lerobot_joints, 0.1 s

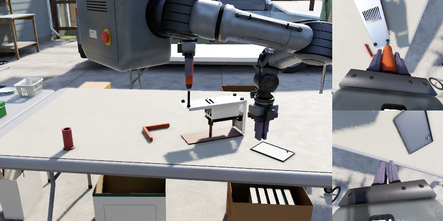R joints 75 50 -101 110 -71 -17 -106, 399 -250 121, 0 0 -100, 96 -28 0, 12. L joints 127 13 -119 132 -52 15 -20, 312 54 317, -1 0 -100, -70 -71 0, 35. Torso joints 486. Base. Camera -522 -924 642, 55 75 -36, 80 -60 -2
{"right_j1.pos": 74.9, "right_j2.pos": 50.2, "right_j3.pos": -101.2, "right_j4.pos": 109.6, "right_j5.pos": -71.4, "right_j6.pos": -16.6, "right_j7.pos": -106.2, "right_grip.pos": 12, "left_j1.pos": 127.2, "left_j2.pos": 13.1, "left_j3.pos": -118.9, "left_j4.pos": 131.5, "left_j5.pos": -52.2, "left_j6.pos": 15.4, "left_j7.pos": -20.5, "left_grip.pos": 37, "t1.pos": 485.6, "forward.pos": 0.0, "left.pos": 0.0, "turn_left.pos": 0.0}

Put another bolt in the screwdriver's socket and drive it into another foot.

{"right_j1.pos": 74.9, "right_j2.pos": 50.2, "right_j3.pos": -101.2, "right_j4.pos": 109.7, "right_j5.pos": -71.4, "right_j6.pos": -16.6, "right_j7.pos": -106.2, "right_grip.pos": 12, "left_j1.pos": 126.8, "left_j2.pos": 12.9, "left_j3.pos": -119.2, "left_j4.pos": 131.5, "left_j5.pos": -52.1, "left_j6.pos": 14.7, "left_j7.pos": -20.5, "left_grip.pos": 26, "t1.pos": 485.3, "forward.pos": 0.1, "left.pos": 0.0, "turn_left.pos": 0.0}
